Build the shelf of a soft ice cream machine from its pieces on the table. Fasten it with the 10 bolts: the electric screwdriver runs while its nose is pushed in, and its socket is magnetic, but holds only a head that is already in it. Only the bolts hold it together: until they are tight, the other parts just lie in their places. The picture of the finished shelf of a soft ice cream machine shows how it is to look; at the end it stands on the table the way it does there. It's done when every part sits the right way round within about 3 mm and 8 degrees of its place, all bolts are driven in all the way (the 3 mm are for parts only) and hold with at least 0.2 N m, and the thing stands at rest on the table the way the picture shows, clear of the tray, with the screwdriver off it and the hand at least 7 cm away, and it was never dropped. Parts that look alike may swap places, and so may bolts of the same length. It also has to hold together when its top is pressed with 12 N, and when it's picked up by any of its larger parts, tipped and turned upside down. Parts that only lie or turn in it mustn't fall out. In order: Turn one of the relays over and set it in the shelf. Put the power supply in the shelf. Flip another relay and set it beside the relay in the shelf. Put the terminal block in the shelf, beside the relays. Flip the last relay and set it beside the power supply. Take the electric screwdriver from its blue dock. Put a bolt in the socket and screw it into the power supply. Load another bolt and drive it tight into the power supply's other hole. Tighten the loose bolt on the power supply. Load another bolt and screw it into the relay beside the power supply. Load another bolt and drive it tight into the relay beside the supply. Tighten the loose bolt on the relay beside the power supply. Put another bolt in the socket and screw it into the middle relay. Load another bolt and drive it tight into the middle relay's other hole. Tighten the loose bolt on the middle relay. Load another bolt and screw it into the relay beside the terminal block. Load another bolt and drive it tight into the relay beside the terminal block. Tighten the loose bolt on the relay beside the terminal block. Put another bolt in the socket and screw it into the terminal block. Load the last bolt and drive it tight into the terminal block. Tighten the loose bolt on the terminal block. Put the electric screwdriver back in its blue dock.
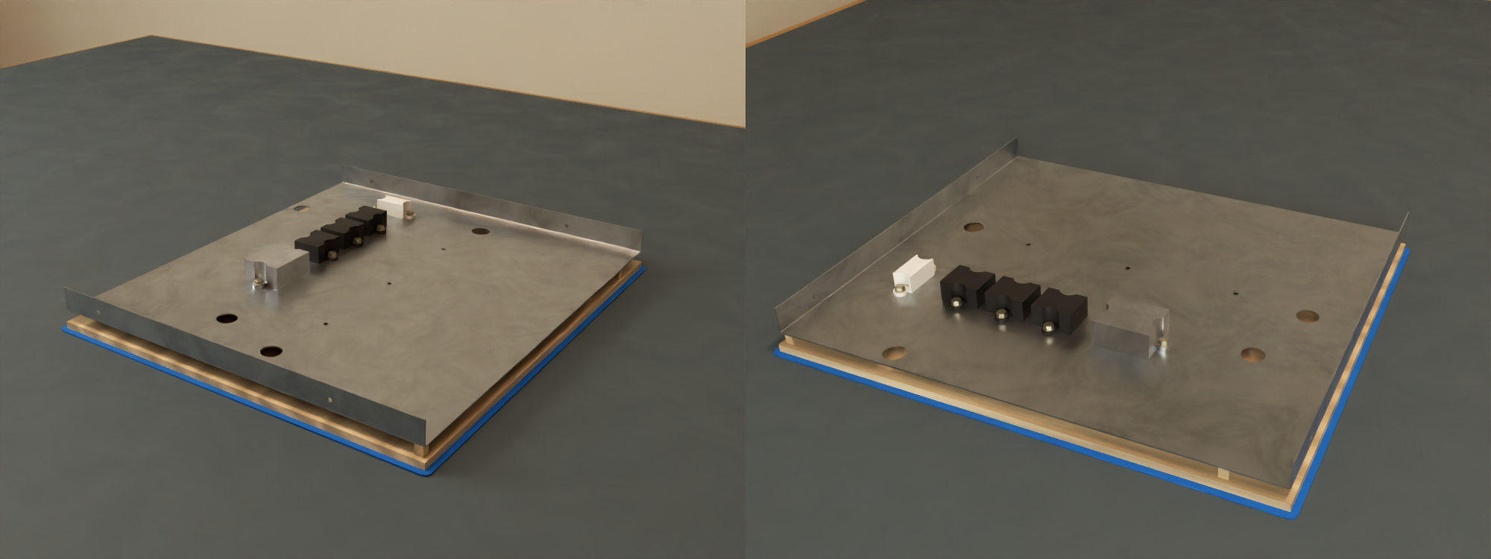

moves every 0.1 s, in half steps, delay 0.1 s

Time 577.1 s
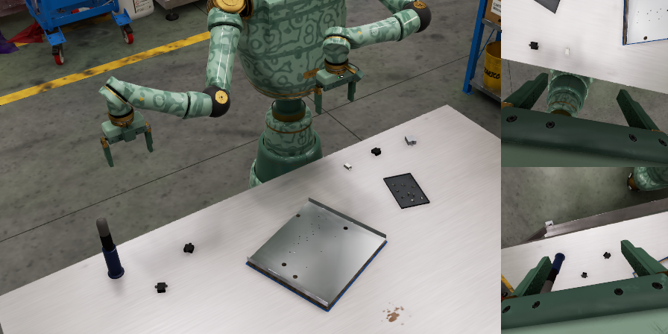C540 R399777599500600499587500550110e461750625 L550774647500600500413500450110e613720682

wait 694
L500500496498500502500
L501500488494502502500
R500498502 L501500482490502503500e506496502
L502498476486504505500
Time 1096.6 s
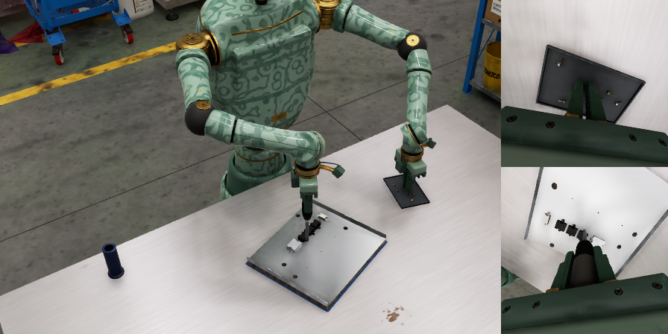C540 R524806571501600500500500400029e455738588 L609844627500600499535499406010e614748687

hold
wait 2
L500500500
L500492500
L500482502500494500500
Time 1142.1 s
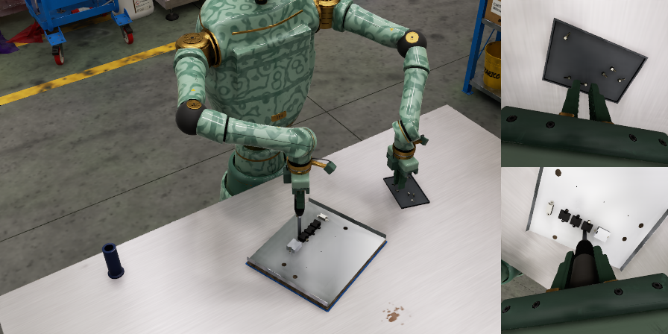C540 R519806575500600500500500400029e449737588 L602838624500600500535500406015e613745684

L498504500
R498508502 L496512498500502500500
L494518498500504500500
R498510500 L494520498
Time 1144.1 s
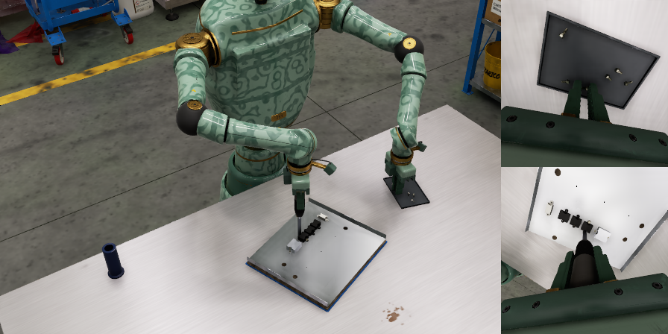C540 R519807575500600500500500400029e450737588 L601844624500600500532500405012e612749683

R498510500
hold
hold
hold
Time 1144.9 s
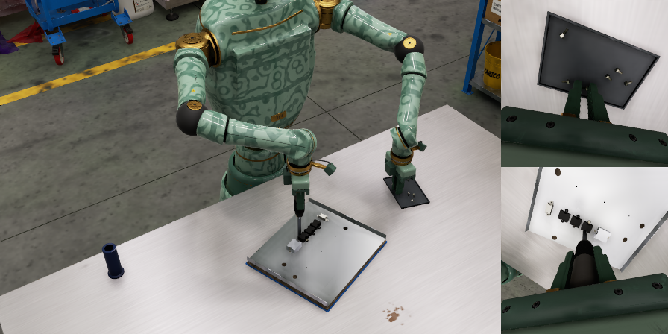C540 R519807575500600501500501400029e450737588 L601844624500600500532500405012e612749683

L533488514
L539498519
L533506516
L521512509
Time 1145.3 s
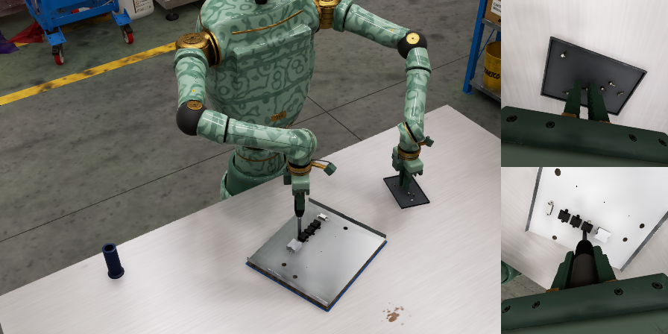C540 R519807575500600501500501400029e450737588 L607842627500600500532500405012e614747687

L508512503500500500505
L500508500
hold
hold
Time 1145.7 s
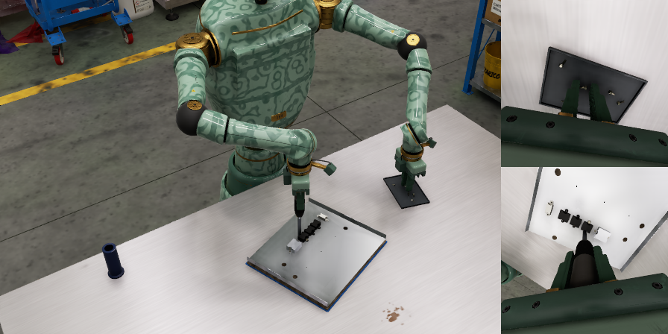C540 R519807575500600501500501400029e450737588 L609844628500600500533500405017e615748688

hold
L500492500500498500500
L500484500500492500500
L500484500500472500500
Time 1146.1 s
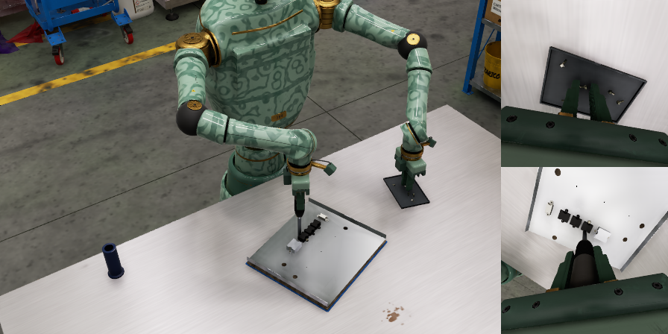C540 R519807575500600501500501400029e450737588 L609843628500600500534500406017e615748688

L498488500500448500497
L498494502500432500508
L500498504500428500497
L500498502500428500500
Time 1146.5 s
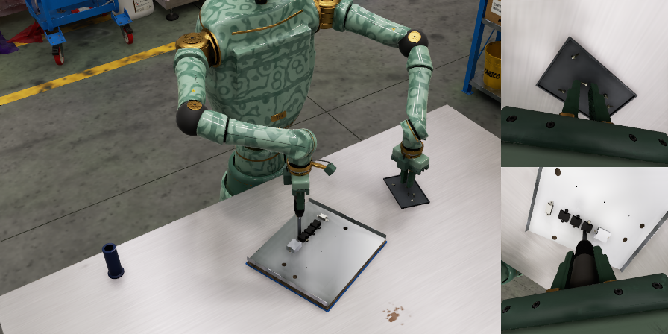C540 R519807575500600501500501400029e450737588 L609841628500600500569500428012e616747689

L498496502500428500500
L496496502500426500500
L498498502500426500500
L500500504502428500500
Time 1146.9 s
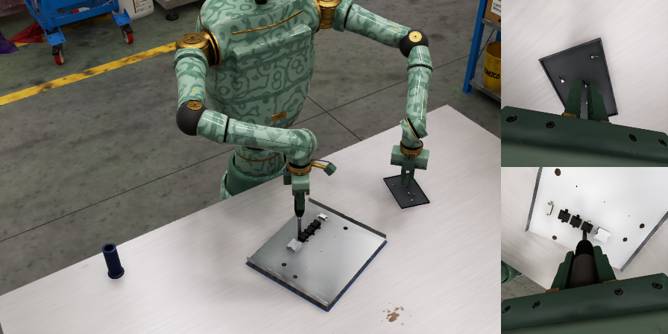C540 R519807575500600501500501400029e450737588 L608840629500600499597500475011e617748691

L498498504500428500503
L498496504500426500500
L498496502500428500497
L498498502500440500500
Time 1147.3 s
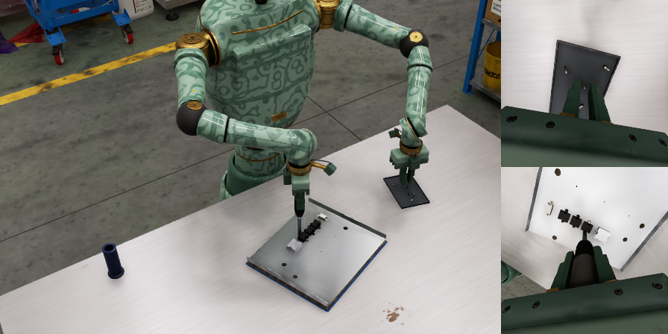C540 R519807575500600501500501400029e450737588 L608839630500600500595500531013e617749692

L498500502500456500500
L498500500500476500500
hold
L500498500
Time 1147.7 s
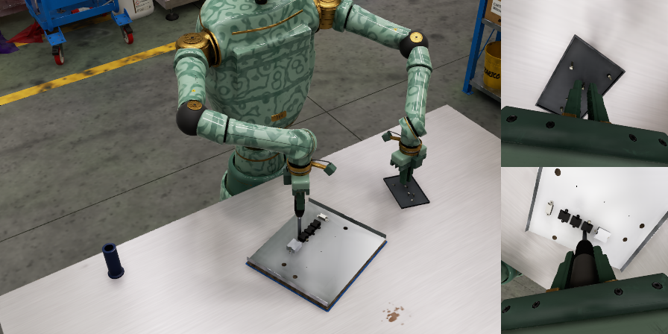C540 R519807575500600501500501400029e450737588 L608839630500600500583500556011e617750693

L500500500502500500503
L500500500
L500500500500500500497
hold
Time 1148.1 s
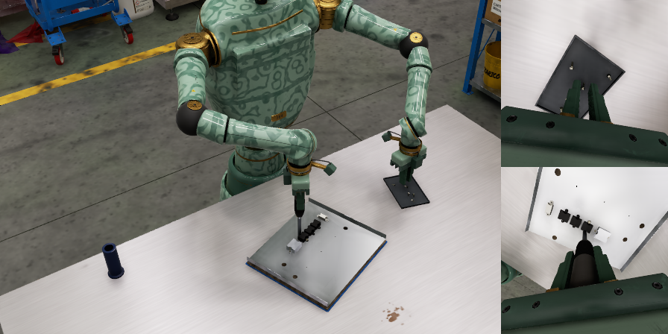C540 R519807575500600501500501400029e450737588 L608839630500600501583500556013e617750693

hold
hold
R500502500
R500494502
R500480502 L500500500500500500503
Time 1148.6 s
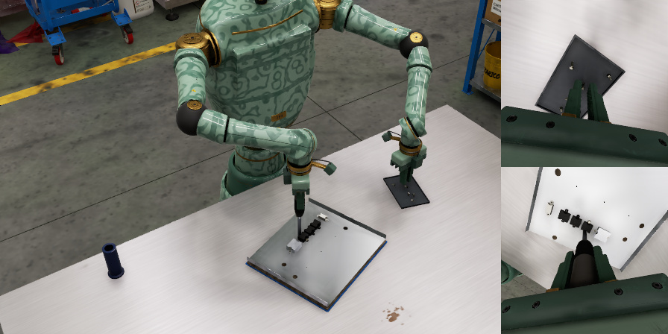C540 R519806575500600501500501400029e450737588 L608839630500600500583500556011e617750693

R498464502
R508460495 L500498502500500500497
R521476483 L500498502
R525492480
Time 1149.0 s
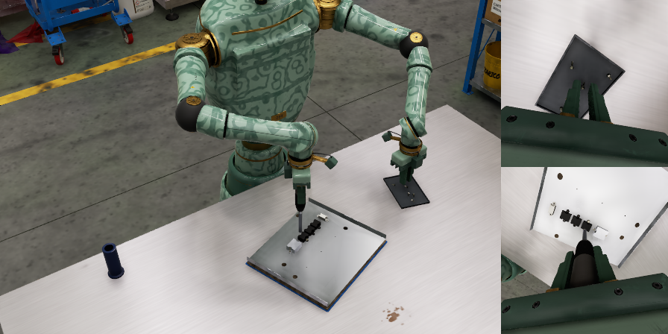C540 R520800574500600501499501400029e450734588 L608839630500600500583500556014e617750693

R519502483
R511504493498500498500
R504500498
hold
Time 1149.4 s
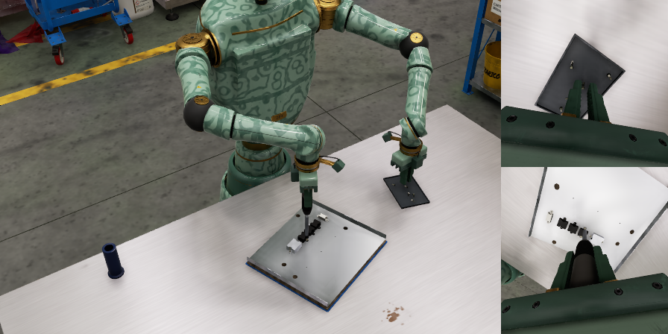C540 R524801571501600500500500400029e455734588 L608839630500600500583500556011e617750693

hold
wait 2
L498498502500500500503
hold
hold
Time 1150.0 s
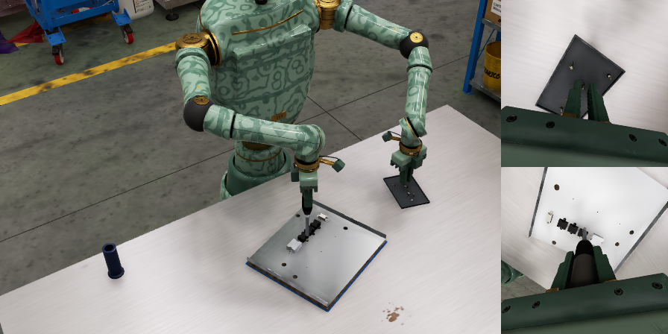C540 R524801571501600500500500400029e455734588 L608839630500600500583500556014e617750693

L500500500500500500497
hold
hold
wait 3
L500498502498500500503
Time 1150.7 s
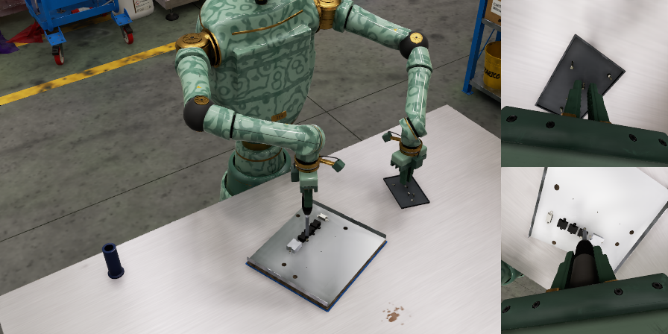C540 R524801571501600500500500400029e455734588 L608839630500600501583500556011e617750693

hold
hold
L498500500500500500497
hold
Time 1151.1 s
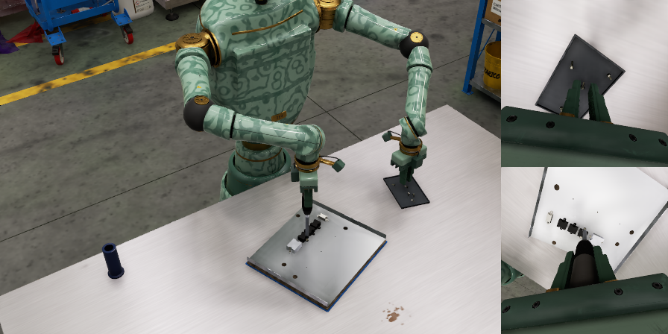C540 R524801571501600500500500400029e455734588 L608839630500600500583500556014e617750693

hold
L500498502
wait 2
L500498500500500500503
hold
L500498502500500500497
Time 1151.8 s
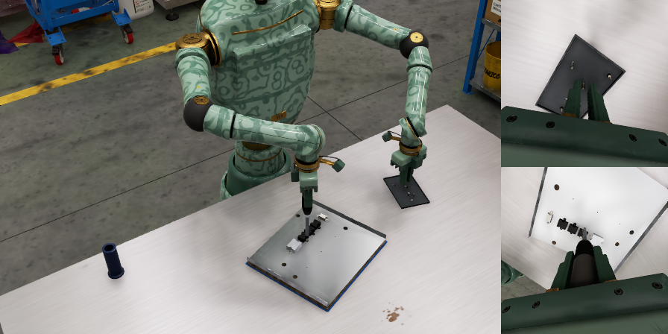C540 R524801571501600500500500400029e455734588 L608839630500600500583500556014e617750693

hold
hold
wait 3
L500500500500500500503
hold
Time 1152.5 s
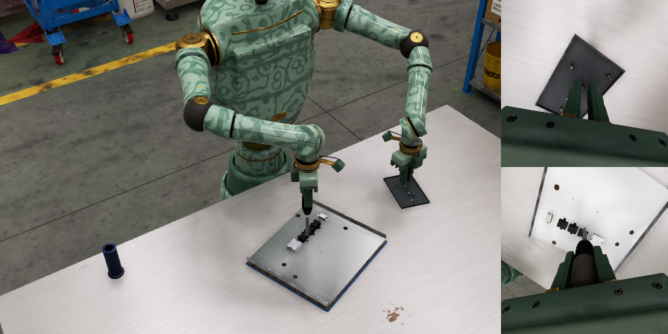C540 R524801571501600500500500400029e455734588 L608839630500600500583500556011e617750693

L498500502500500500497
L498498502
hold
hold
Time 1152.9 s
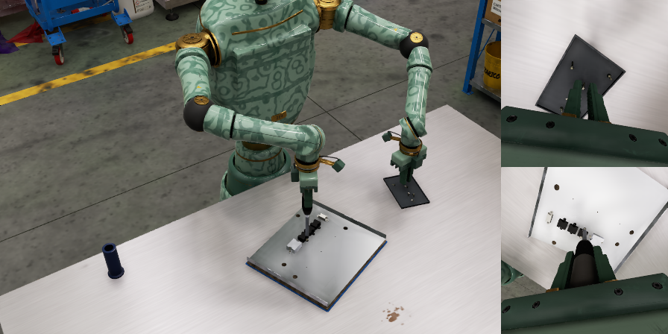C540 R524801571501600500500500400029e455734588 L608839630500600500583500556011e617750693

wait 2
L500500500500500498503
hold
L500498502500500500497
hold
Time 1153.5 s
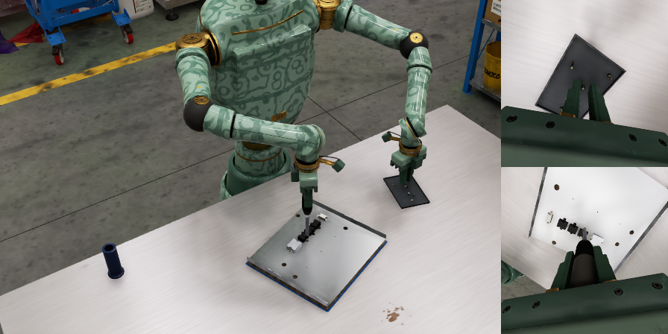C540 R524801571501600500500500400029e455734588 L608840630501600500583499556014e617750693

hold
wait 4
L500498500500500500503
hold
L498500500500500500497
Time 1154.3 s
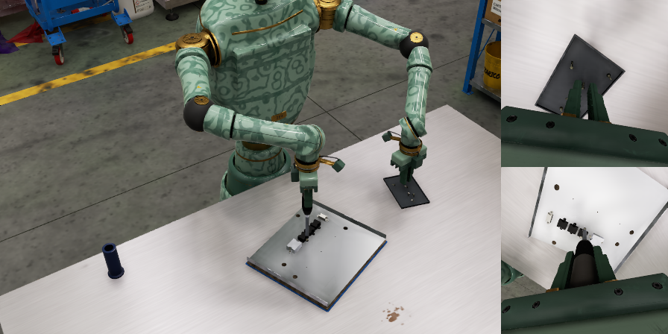C540 R524801571501600500500500400029e455734588 L608839630500600500583500556014e617750693

hold
hold
R498500502 L500498502
R498504502
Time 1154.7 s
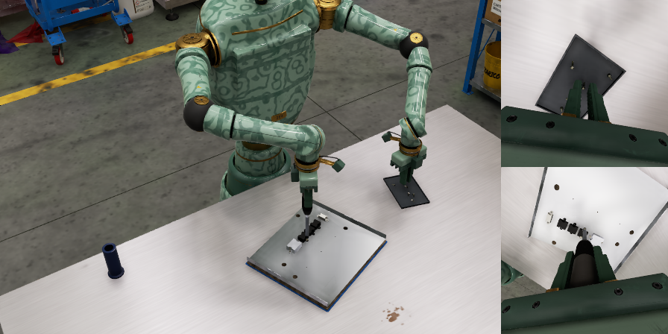C540 R524801571501600500500500400029e455734588 L608840630500600500583500556011e617750693

R498506500
R500506500 L500498500500500500503
R500506502
R498506502 L500498502500500500497
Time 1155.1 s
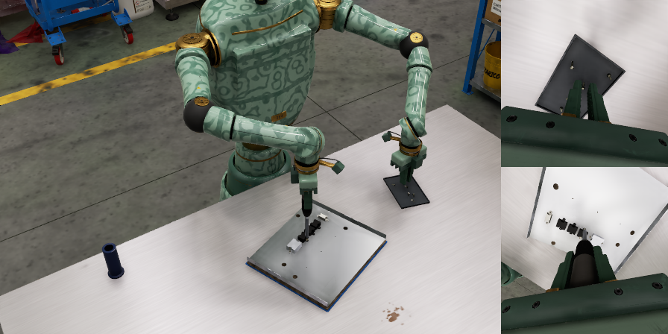C540 R524802570501600500500500400029e455735588 L608839630500600500583500556011e617750693

R498506500
R500506500
R500504502
R500498500
